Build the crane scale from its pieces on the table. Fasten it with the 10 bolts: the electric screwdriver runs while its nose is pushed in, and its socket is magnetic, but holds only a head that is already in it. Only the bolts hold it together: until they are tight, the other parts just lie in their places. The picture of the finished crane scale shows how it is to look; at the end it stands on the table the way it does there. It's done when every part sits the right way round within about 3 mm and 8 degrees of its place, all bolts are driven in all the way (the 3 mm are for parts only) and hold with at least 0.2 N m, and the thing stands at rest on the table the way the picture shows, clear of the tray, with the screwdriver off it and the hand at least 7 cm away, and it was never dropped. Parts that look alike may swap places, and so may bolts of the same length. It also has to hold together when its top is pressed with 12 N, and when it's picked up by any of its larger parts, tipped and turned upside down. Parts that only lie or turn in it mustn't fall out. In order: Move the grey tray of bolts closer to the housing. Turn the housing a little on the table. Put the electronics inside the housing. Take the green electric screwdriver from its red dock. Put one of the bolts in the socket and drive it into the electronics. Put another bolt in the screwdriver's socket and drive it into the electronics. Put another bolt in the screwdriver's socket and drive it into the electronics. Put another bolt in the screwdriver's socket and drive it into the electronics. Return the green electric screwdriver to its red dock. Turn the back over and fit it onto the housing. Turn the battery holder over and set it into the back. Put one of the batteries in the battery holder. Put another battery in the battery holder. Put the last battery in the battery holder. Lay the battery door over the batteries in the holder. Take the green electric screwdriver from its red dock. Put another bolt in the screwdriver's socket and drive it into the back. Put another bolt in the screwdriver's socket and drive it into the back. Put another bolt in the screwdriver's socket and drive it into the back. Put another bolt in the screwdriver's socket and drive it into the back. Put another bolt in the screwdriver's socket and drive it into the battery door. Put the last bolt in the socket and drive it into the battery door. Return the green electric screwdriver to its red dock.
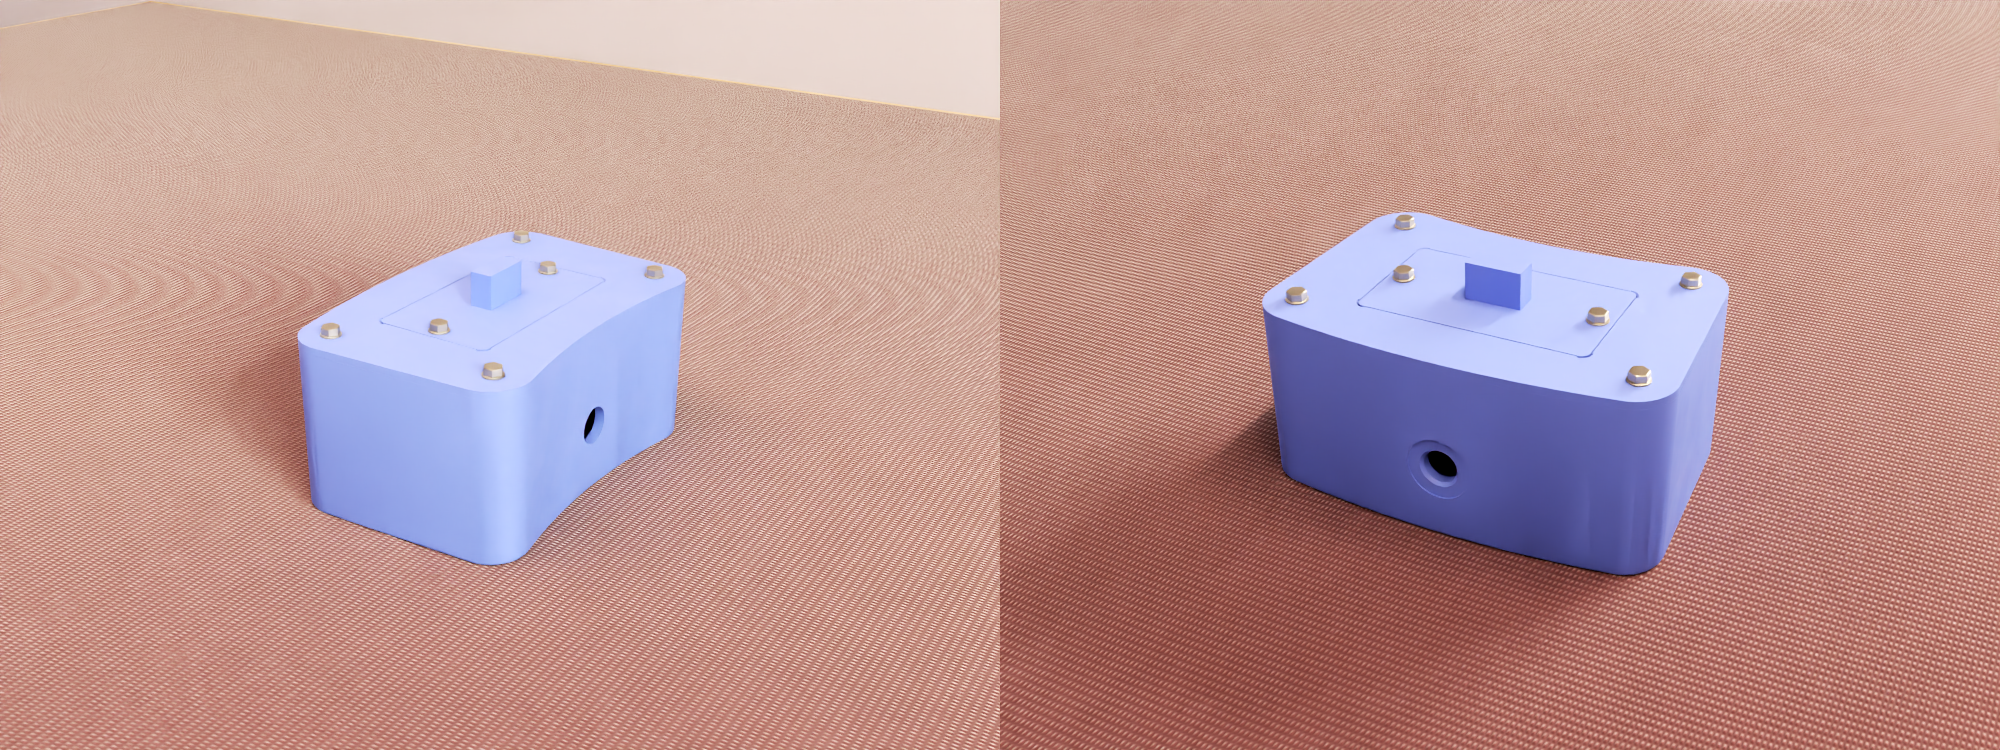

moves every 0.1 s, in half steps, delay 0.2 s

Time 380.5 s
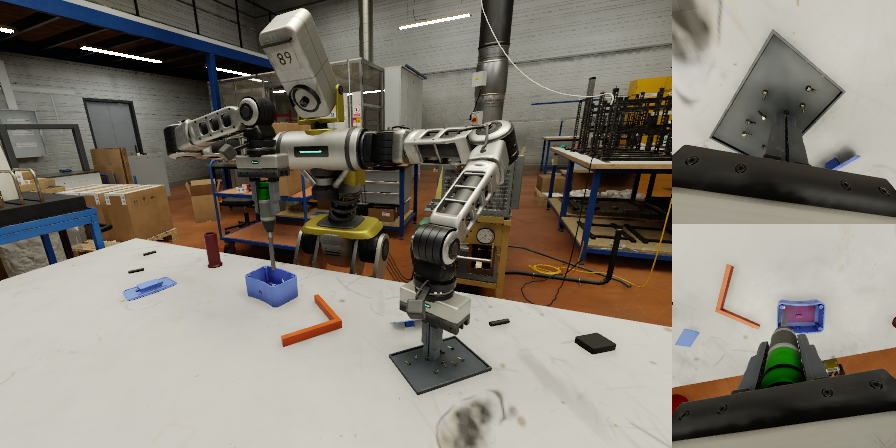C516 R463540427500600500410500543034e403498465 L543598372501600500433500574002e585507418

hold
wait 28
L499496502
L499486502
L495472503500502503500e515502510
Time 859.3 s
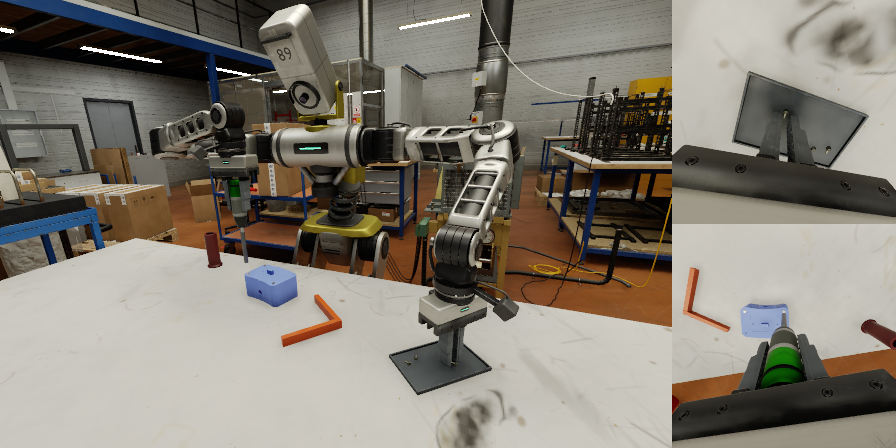C516 R442540440500600499409500541034e384499481 L550598368500600500410500457010e587508420

hold
L500504500
hold
hold
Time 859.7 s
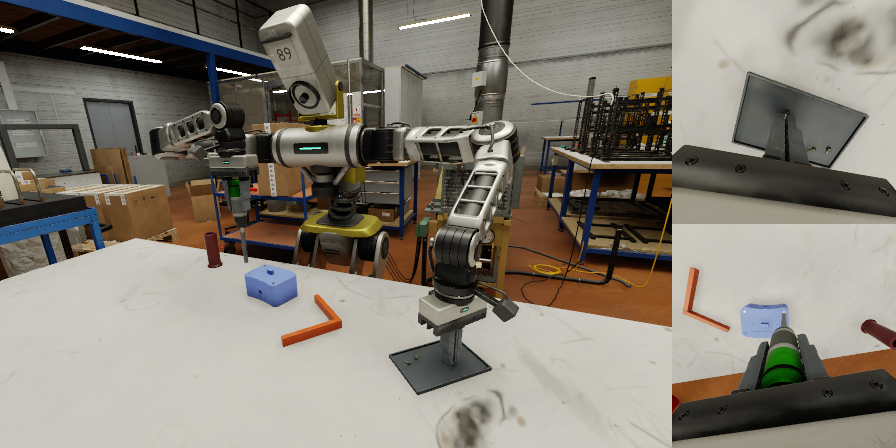C516 R442540440500600499409500541034e384499481 L550598368500600500410500457002e587508420

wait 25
L500500500
L500492500
L497478500500502500500
L490462497497506500500
L477458493491516498500
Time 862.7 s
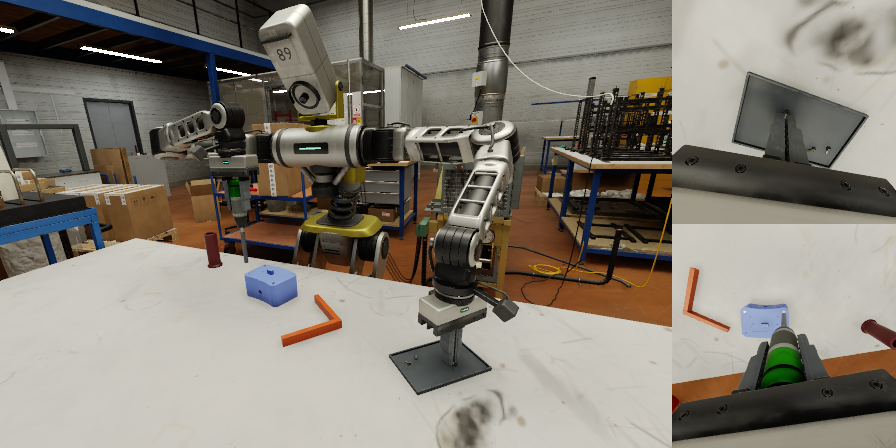C516 R442540440500600499409500541034e384499481 L550597368500600500410500457002e587507420

L458464488484530497500
L440474484479540497500
L429480482476548498500
L425484481473552498500
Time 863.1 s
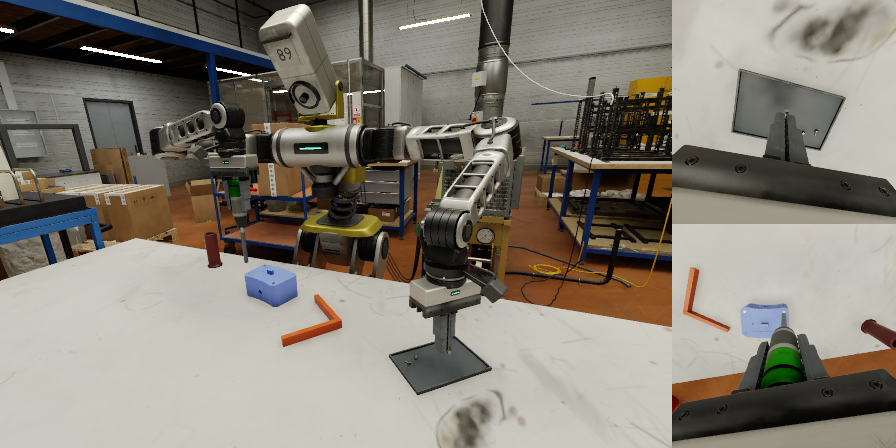C516 R442540440500600499409500541034e384499481 L544589366501600492404498472002e587505420

L422486481472554499500e476490482
L420486479473554501500
L417488480473554504500
L415490480474554509500
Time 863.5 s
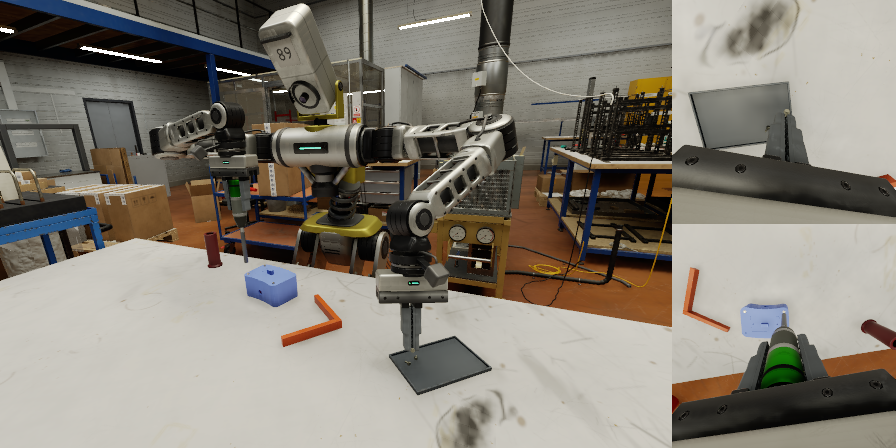C516 R442540440499600499409500541034e384498481 L527585362495596473401498511002e582503416

L415486483476554513500
L417484487477552515500
L419488494476552516500e485504493
L424490503477554517500
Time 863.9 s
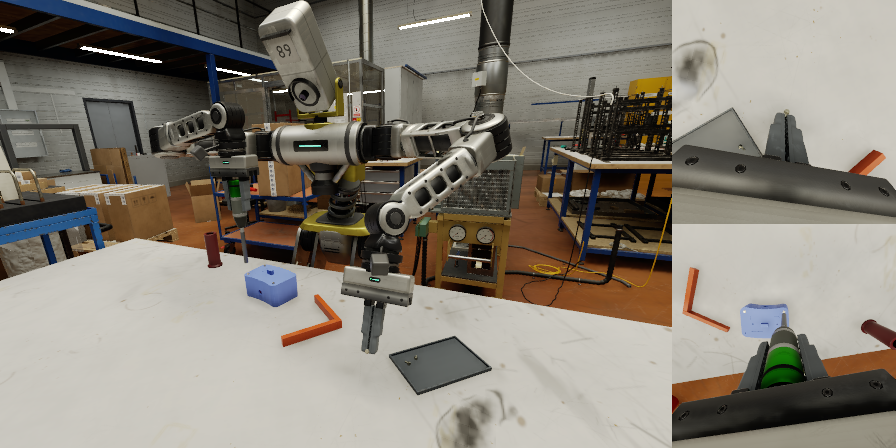C516 R442540440500600499409500541034e384498481 L509583358475589462413497549002e578504414

L433490517479554519500
R507496498 L444492529483552520500
R518498491 L458498540487548521500
R526496485 L467498545492544522500e521532513
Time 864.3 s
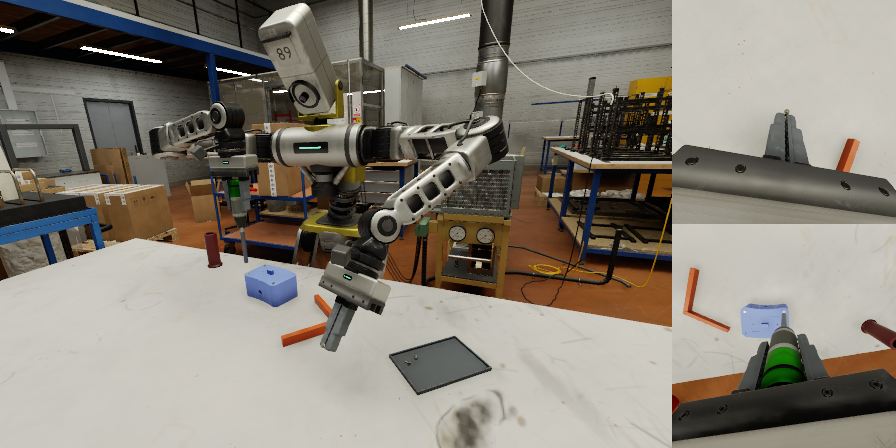C516 R442540440500600499409500541034e385499480 L493581360449578463439498579002e577506413

R541494477 L472500555493544520500e532556522
R556492469 L476500566492546522500
R568488460 L480500573492548525500e531572532
R573488457500502500500 L481502578494552526500
